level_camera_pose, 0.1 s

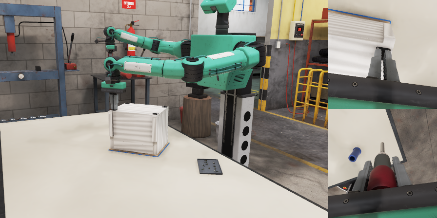R -373 188 2130, 0 100 0, -28 0 96, 36. L -235 340 1417, 0 100 0, -96 0 29, 5. Base. Camera 559, 0 24 97, 100 -2 0
R407547783500600500472500596036 L441585604500600500404500529005 B500500500

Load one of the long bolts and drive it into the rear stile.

R407547783500600500472500596027 L441585604500600500404500529000
